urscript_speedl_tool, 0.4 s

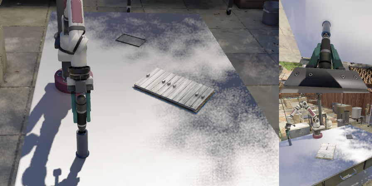R -139 762 962, 7 94 -33, 98 0 21, 31. Camera 925, 4 56 83, 100 -7 0

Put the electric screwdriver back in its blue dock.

speedl(in_tool([0.008, 0.000, 0.025, 0.00, 0.00, 0.00]), a=5)
rq_move(255)
